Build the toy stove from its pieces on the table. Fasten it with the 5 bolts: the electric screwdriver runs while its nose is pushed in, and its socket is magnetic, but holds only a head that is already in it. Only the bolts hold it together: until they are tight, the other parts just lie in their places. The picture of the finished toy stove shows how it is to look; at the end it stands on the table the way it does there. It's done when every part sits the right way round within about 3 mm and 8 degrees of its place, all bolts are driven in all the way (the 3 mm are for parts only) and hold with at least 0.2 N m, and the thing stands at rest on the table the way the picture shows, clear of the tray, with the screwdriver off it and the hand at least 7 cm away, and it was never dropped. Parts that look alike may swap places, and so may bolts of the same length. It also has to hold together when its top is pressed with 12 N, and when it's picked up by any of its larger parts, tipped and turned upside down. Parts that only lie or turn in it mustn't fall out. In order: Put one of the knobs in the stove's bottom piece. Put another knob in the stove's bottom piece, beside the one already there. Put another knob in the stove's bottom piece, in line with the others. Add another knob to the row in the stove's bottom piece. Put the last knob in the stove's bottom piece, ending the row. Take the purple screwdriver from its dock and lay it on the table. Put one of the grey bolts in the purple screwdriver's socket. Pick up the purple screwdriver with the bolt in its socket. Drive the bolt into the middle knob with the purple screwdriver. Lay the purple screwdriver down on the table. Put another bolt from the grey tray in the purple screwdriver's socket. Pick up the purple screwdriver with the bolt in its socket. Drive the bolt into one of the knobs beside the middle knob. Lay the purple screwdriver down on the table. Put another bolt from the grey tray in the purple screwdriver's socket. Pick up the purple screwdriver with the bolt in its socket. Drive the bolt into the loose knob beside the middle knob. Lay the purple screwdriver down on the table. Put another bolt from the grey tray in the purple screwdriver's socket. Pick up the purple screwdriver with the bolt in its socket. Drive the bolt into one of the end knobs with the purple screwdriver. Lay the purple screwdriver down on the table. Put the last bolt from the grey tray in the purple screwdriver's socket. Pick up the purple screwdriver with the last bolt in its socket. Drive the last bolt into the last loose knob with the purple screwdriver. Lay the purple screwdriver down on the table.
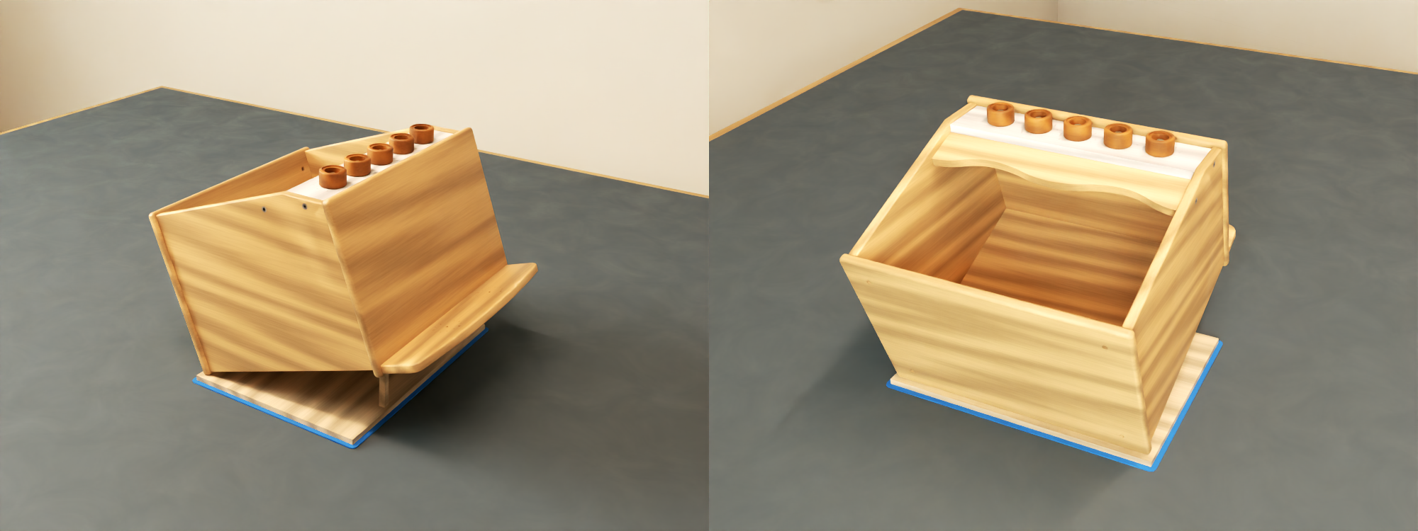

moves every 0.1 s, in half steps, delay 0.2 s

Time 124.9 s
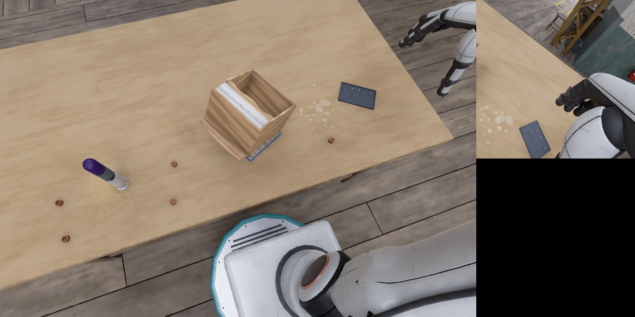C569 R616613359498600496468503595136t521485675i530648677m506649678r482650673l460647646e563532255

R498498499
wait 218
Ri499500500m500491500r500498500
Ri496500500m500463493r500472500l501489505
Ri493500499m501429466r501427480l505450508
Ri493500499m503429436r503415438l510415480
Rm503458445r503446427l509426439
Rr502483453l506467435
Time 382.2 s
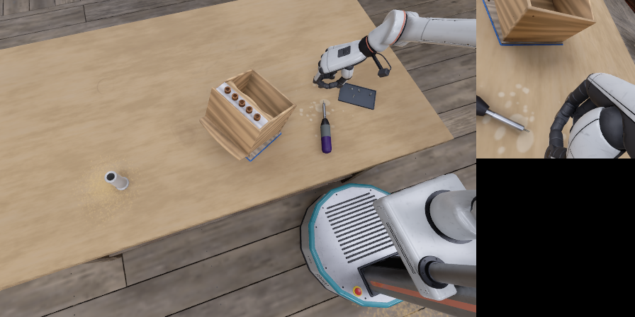C569 R587687398517599497403517518000t525560654i527573657m510563592r486560582l469558574e650572316

Rt497443521i500561517m497552577r497529580l503501554
Rt496443509i505554504m493586565r494579582l495544575
Rt501461499i506531497m498575530r497592547l481591549
Rt501480497m502537504l489580516
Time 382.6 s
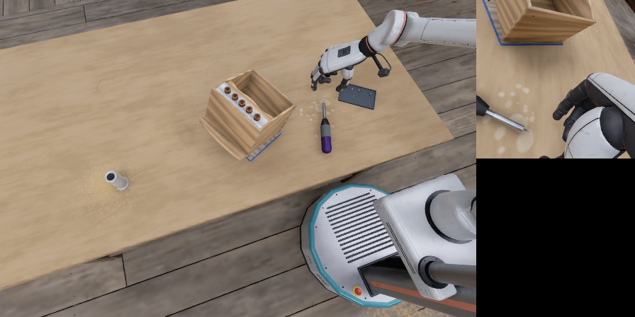C569 R587687398517599497403517518073t520514678i525627680m505590664r484568648l477554616e650572316

Ri501504499m502512499r501522498l500540494
Rr500507498l502511495
Ri501502500l502508496
hold
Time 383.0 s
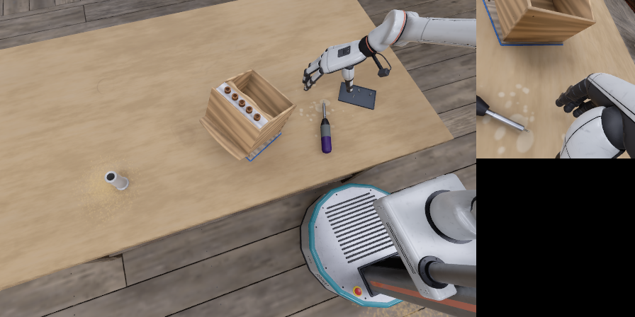C569 R587687398517599497403517518136t521485675i529648677m506648678r482647674l459640650e650572316

hold
hold
R502496497500502500500t500508501i500496500m500496500r500496500l500497502
R501482491500508500500t500513501i500491500m500490500r500490500l500492504
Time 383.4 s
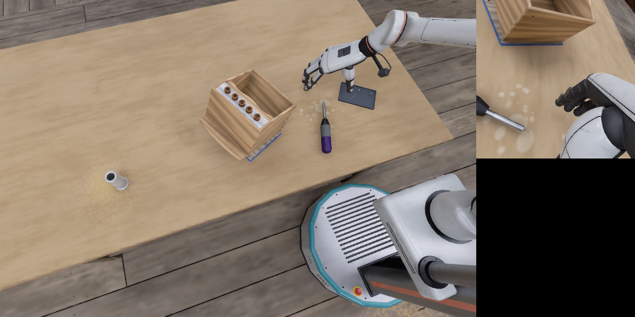C569 R587687398517599497403517518136t521485675i530647677m505649677r482650672l461645647e650572316

R500470486500518500500t500515501i500490500m500487501r500487500l500491505
R500470481501532503500t500512500m500487500r500487500l500493503
R501480477501542503500t500513500i500492499m500488500r500487500l500492503
R498484473499548502500t500513500i500489500m500488500r500487500l500490503
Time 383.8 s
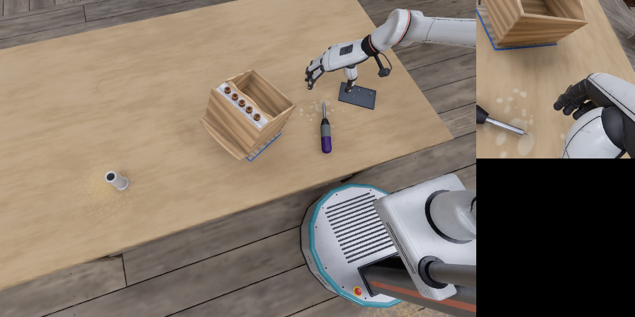C569 R586683396516599495406517528115t521500677i530636678m505637678r482638672l460637651e651570313

R498488473500548500500t500514500i500488500m500488500r500487500l500489501
R500490474500546500500t500511500i500488500m500488500r500487500l499492500
R502492478500540500500t500509500i500488500m500488500r500488500l499494498
R501494479500536500500t500509500i500488500m500488500r500488500l500492499
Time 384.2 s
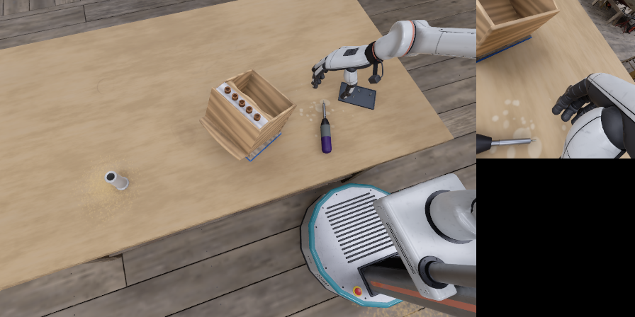C569 R586681391513599490419516556088t521514677i530624678m506623678r482623672l461622657e654566303

R502494482500532500500t500501500i500494500m500494500r500497500l500497500
R501496484500532500500t501505500i500497500m500499500r500497500l500496500
R502496482500530500500t501516497i500492499m500496499r500497500l500497500
R500496481500530500500t502527495i499486498m500493499
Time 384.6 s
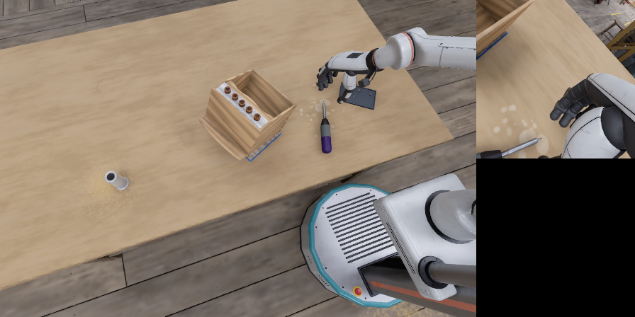C569 R586679386508599486441516579064t521524677i530610678m506609678r482609672l461612655e655563297

R502496482500534500500t501525494i499485497m500491498
R502498482501536498500t499488503i500503501m500500501
R500498481500538500500
R501498477500542500500t499481504
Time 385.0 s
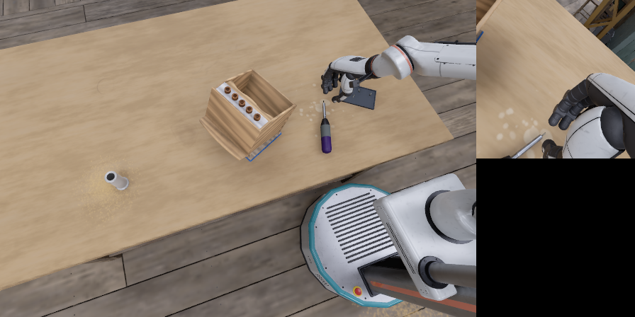C569 R586679382503599484463516591027t523550672i529595676m506602676r482606672l461609655e656562293

R502498475500550500500
R501498472500554500500
R500498469499560502500
R500500467499562502500
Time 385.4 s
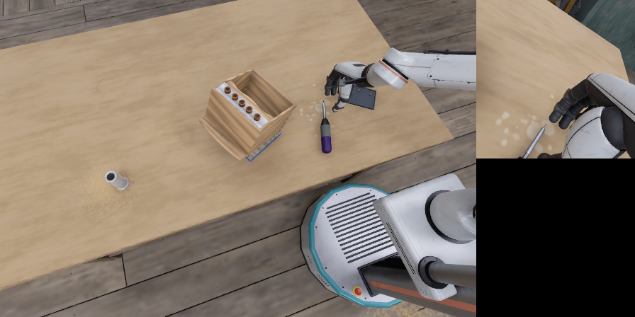C569 R585679377497599485496515599055t521528677i530605678m506605678r482606672l461609655e655562291

R501502465497562501500
R502502466497562501500
R501504468497562501500
R500504467496562500500
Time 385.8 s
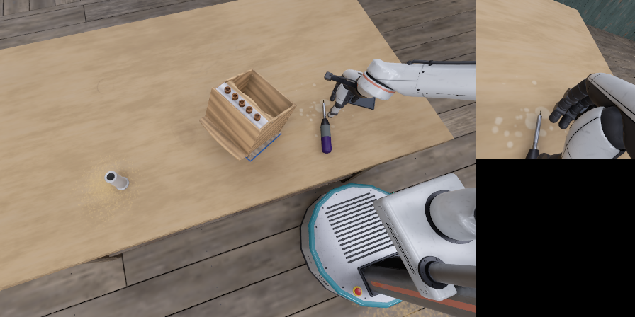C569 R585679370488599488541516590056t521528677i530605678m506605678r482606672l461609655e652562290

R499506464496562500500
R501508465497564501500
R501508465496562502500
R500510462496562502500
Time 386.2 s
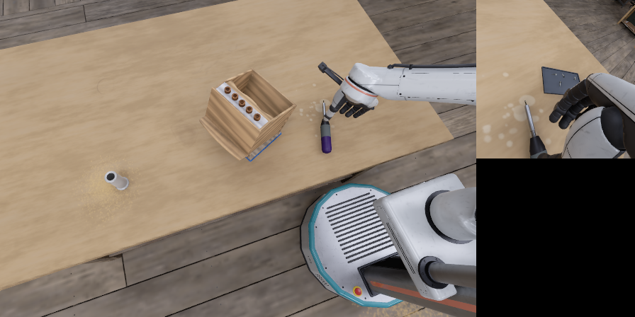C569 R584679365483598494574516566056t521528677i530605678m506605678r482606672l461609655e645564292

R499512464496562502500
R498514466496556502500
R500514469496550502500
R500518474496536502500
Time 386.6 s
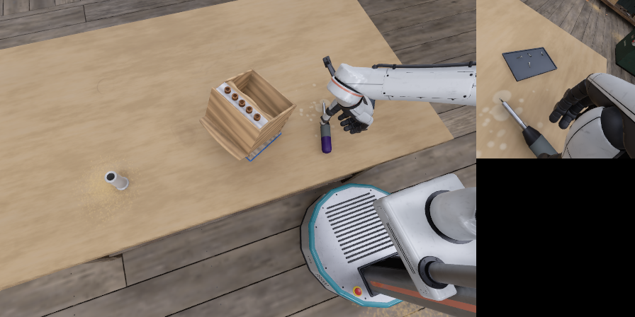C569 R584682357481598504596518519056t521528677i530605678m506605678r482606672l461609655e639567295

R501520479496524502500
R501514487
R502502497497502501500
hold
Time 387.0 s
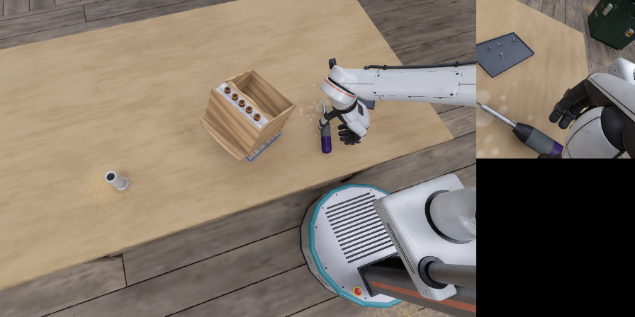C569 R583686353481598508598519495056t521528677i530605678m506605678r482606672l461609655e636569297

hold
hold
hold
hold
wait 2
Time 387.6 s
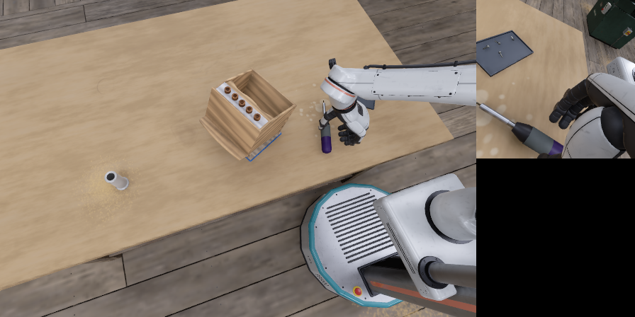C569 R583686353481598507598519495056t521528677i530605678m506605678r482606672l461609655e636569297

hold
R501500498
R499518497
R497540498
R496546500
R498538499
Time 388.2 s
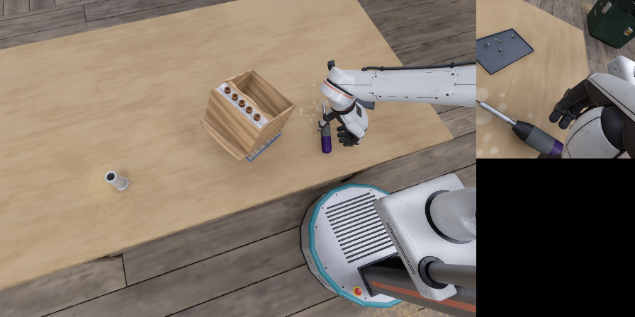C569 R583689352481598507598519495056t521528677i530605678m506605678r482606672l461609655e635570298

R503526499
R503516499
R503508499
hold
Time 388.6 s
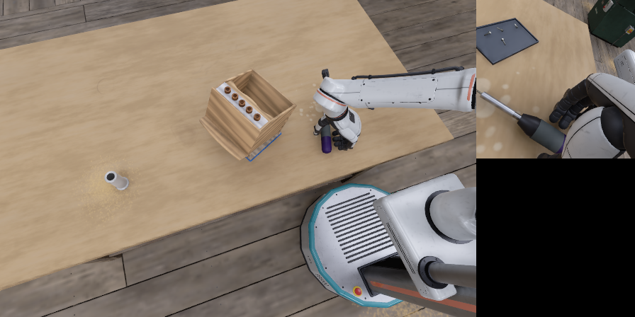C569 R582697352481598507598519495056t521528677i530605678m506605678r482606672l461609655e631573300

R501504498
hold
Ri500501500
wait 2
Rt500503500i500500501m500499501r500499500l500498500
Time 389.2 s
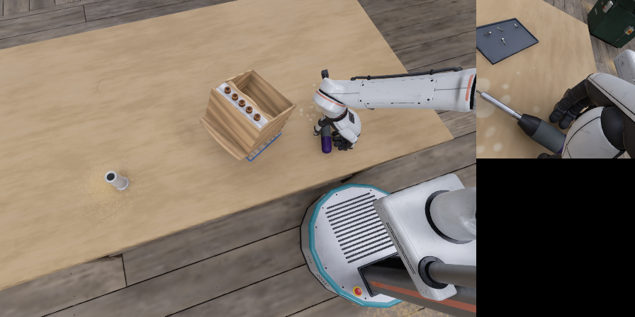C569 R582697352482598507598519495055t521528677i530604678m506605678r482606672l461609655e630573300

R503504499t500506500i500496501m500496501r500495500l500495500
Ri500496500l500495500
Rt500505500i500494500m500495500r500495500l500495500
Rt500505500i500493500m500494500r500495500l500495500
Rm500495500r500495500l500495500
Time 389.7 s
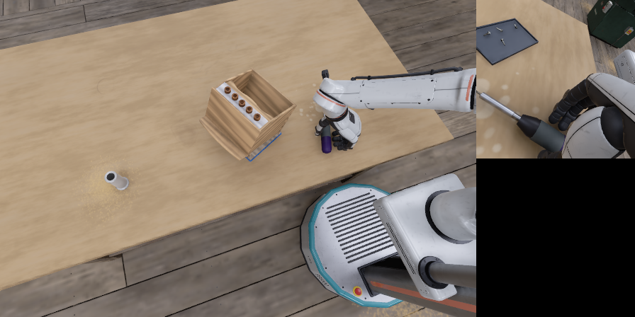C569 R583697352482598507598518495046t522534677i530602678m506601678r482601672l461604655e631573300

Rt499500500i500494500m500495500r500495500l500495500
Rt500499500i500493500m500494500r500495500l500495500
Ri500493500m500495500r500495500l500495500
Ri500494500m500494500r500495500l500495500
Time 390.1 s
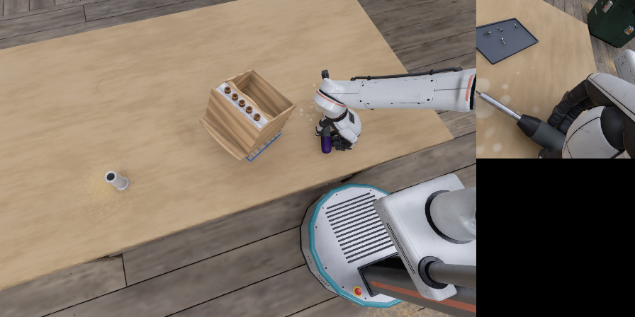C569 R583697352482598507598519495037t521536677i530595678m506594678r482595672l461598655e630573300

Rt500504499i500497499m500499499r500495500l500494500
Rt501515496i500493497m500497498r500494500l500494500
Rt502526493i499488496m500495497r500497499
Rt502529491i499485495m500492497r501495498
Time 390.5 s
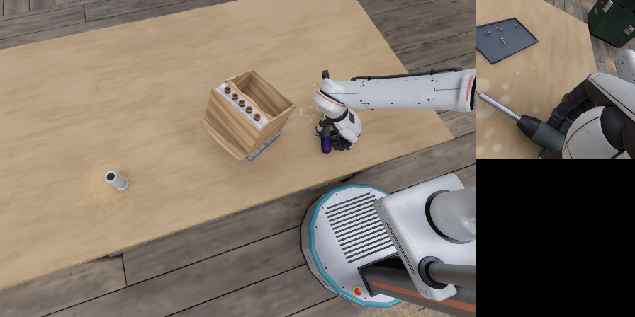C569 R583697352481598507598519495033t521536677i530590678m506590678r482589673l460591655e631573300

Rt502528492
Ri500484495r501496499
hold
Rt501527492
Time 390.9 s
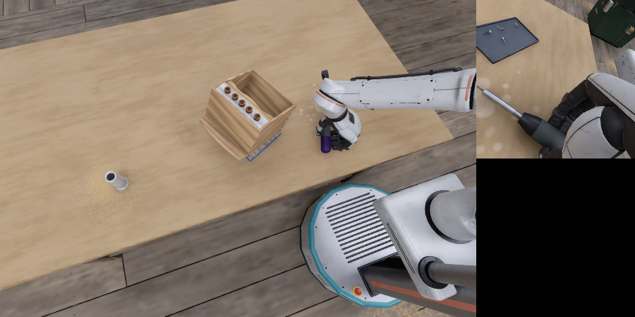C569 R582697352481598507598519495030t522539676i530590678m505590677r482588672l461588655e630573300

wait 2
Rt500527492
R500494500
R502488501
R502478501
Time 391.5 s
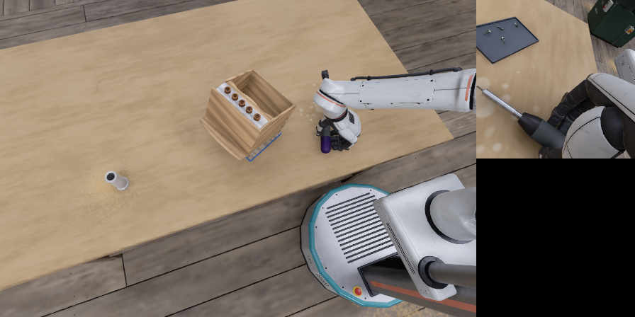C569 R583697352481598507598519495030t523538676i530590678m505590677r483588673l461588655e630573300

R503470499
R501464498
R502464497
R501474498
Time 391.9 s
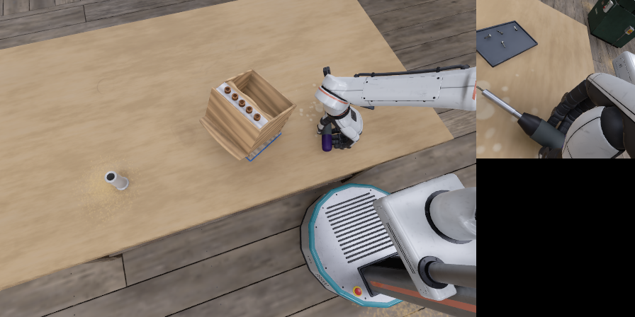C569 R583693352481598507598519495030t523538676i530590678m505590677r483588673l461588655e632572300

hold
Rt499527492m501493498
hold
R503496499
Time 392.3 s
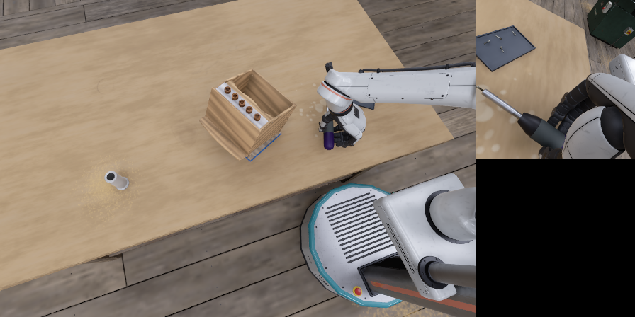C569 R582689352481598507598519495030t523538676i530590678m505590677r483588673l461588655e634571298

Rr500495498
hold
hold
hold
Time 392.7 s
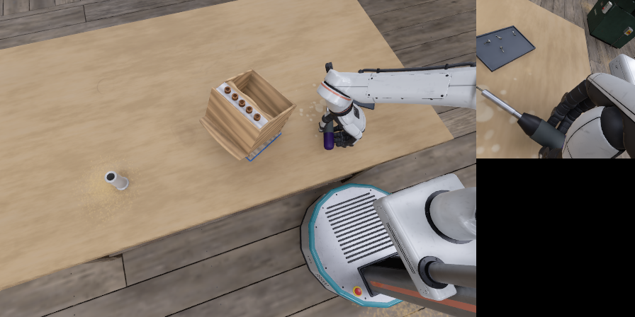C569 R582689352481598507598519495030t522538676i530590678m506590678r482588672l461588655e634571298

hold
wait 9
Rt498527492
hold
hold
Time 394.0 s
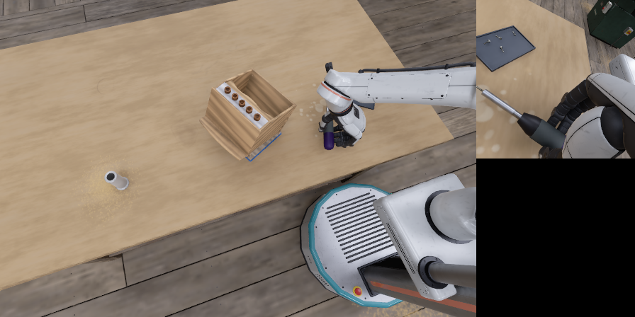C569 R582689352481598507598519495030t522538676i530590678m506589678r482588672l461588655e634571298

hold
hold
hold
hold
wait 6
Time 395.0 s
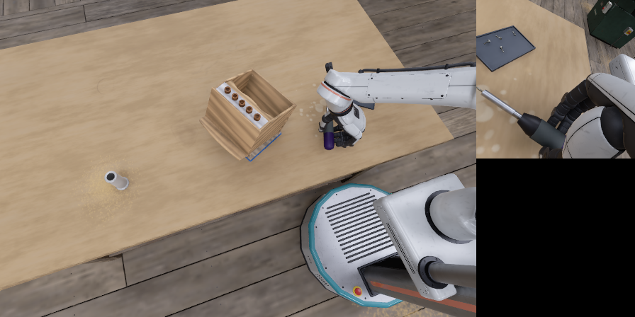C569 R582689352481598507598519495030t522538676i530590678m506590678r482588672l461588655e634571298

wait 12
Ri499485496
hold
Rt498527492r501494498
R503494499
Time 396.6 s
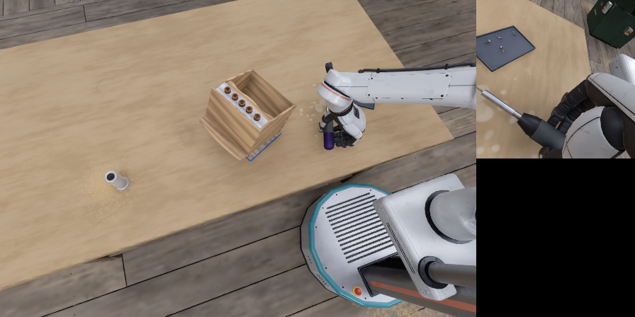C569 R582689352481598507598519495030t522538676i530590678m506590678r482588672l461588655e634571298

R499478497
R494454498
R483426501496506507500
R473408502490512512500
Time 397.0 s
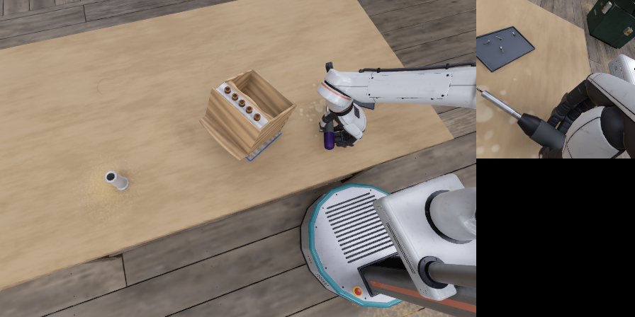C569 R582688352481598507598519495030t522538676i530590678m506590678r483588672l461588655e634570298

R462404504484516518500
R452404505481520523500
R449408506479524527500
R447412505476526530500
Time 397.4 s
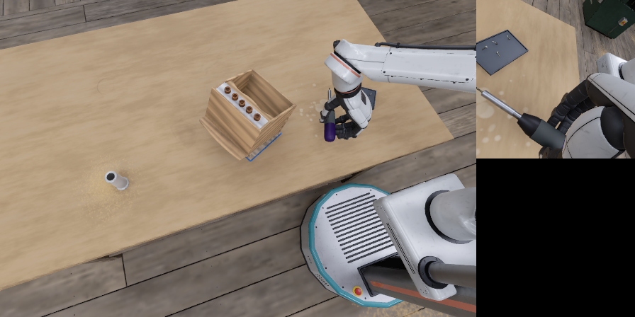C569 R576670353473596502595527486030t522538676i530590678m506590678r483588672l461588655e638568297

R443414504474528533500
R440416505473528535500
R437418506472530537500
R437420503471530538500
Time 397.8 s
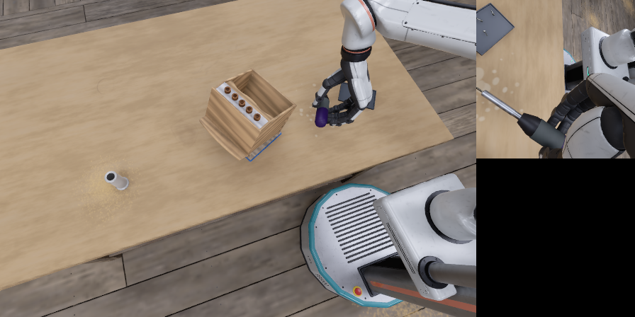C569 R564651354454588492583540462030t522539676i530590678m506590678r483588672l461588655e640569301

R435426502471532538500
R432426502470532540500
R431428501469534542500
R427430499468536544500i499484495
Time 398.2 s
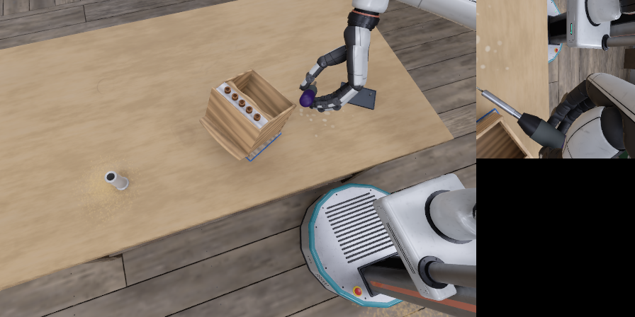C569 R549635355431571488560547435030t522539676i530590678m506590678r483588672l461588655e640571306

R426434498467536545500
R423436499467536545500
R423442499467538545500
R422448496467538545500
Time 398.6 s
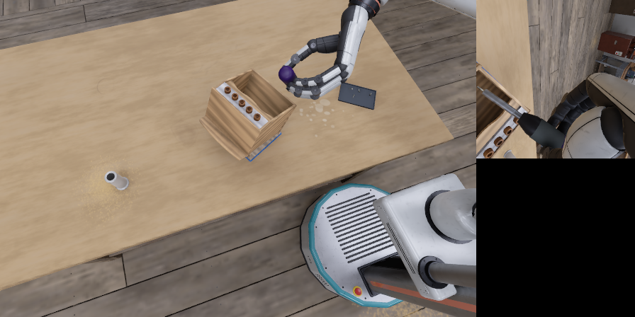C569 R533620355411546494527541413030t522539676i530590678m506590678r483588672l461588655e642570308

R427462496469536542500t497526492
R433478498472532537500
R449502499480524528500
R462524500488516519500
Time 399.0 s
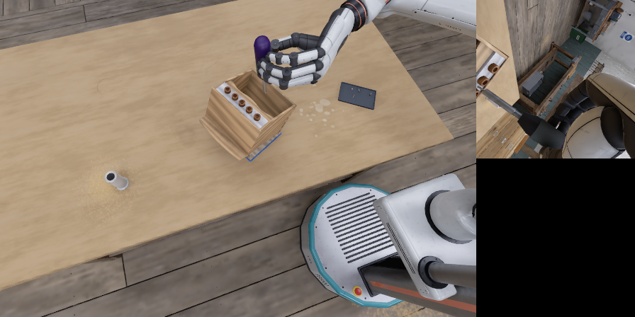C569 R517611354403522509496523403030t522539676i530590678m506589678r483588672l461588655e643569305

R479534499495508511500
R494534498
R503520499
R504506498
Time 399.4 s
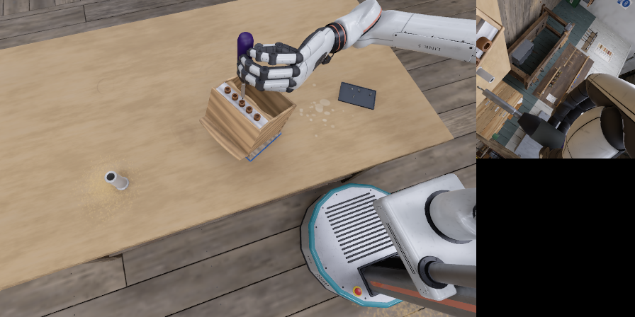C569 R506614354403507522478507403030t522539676i530590678m506589678r483588672l461588655e640570305

hold
hold
R503496499
hold
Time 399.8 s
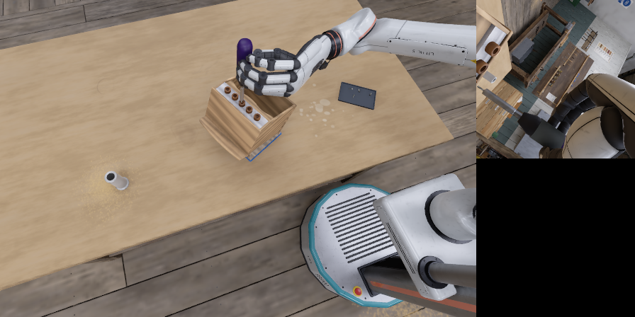C569 R506617354403506523478507403030t522539676i530590678m506589678r483588672l461588655e639571306

hold
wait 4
R504498500499500502500
R508500503
R511502505501500503500
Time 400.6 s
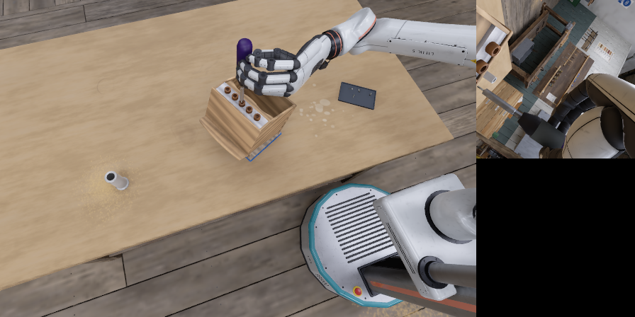C569 R506617355403506523478507403030t522539676i530590678m506589678r483588672l461588655e639571306

R510502504501500503500
R506504502t498526493
R503504499
R504502500
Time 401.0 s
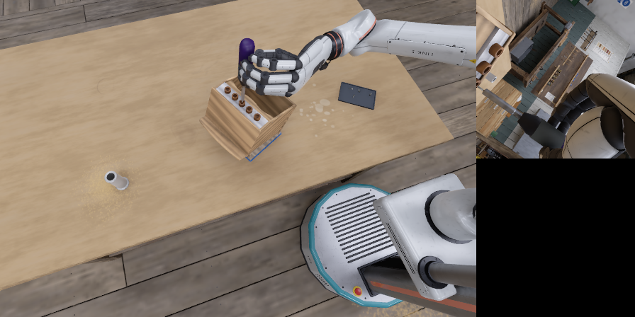C569 R507618355403505523478506403030t522539676i530590678m506589678r483588672l461588655e639571306

R502500501
R498498503r500495498
R493496500
R494494494
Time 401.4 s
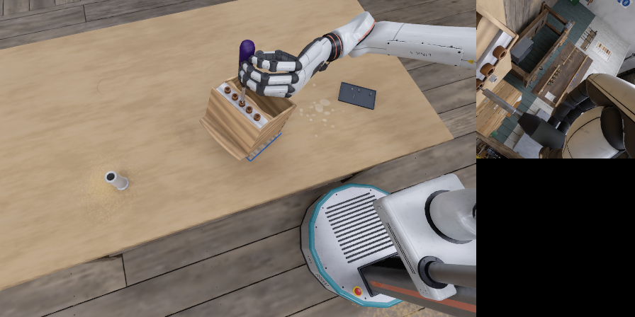C569 R507619356403505523478506403030t522539676i530590678m506589678r483588672l461588655e639571307

R497494489
R503496488
R507496488t497526492
R511496493
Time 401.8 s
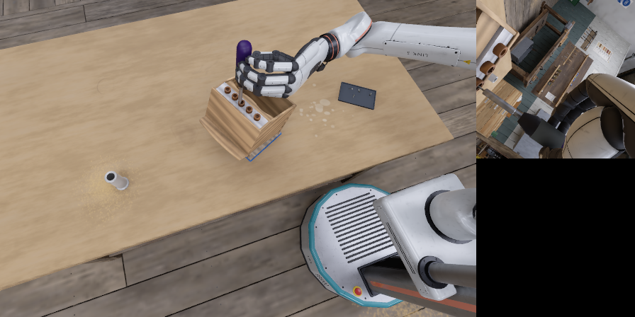C569 R505619356403505523478506403030t522539676i530590678m506589678r482587672l461588655e638572307

R513494499
R512498503
R507498507
R504498509
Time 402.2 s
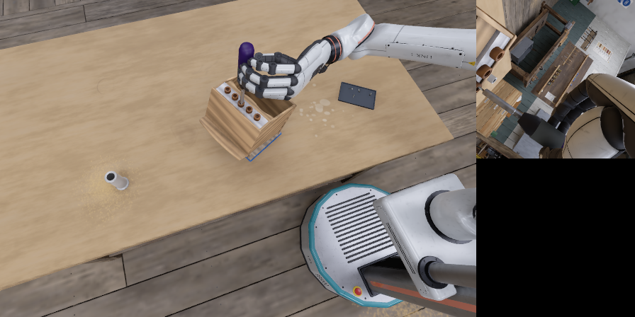C569 R507619354403505523478506403030t522539676i530590678m506589678r482588672l461588655e639571306

R500496504
R496496495
R495496492
R499498497
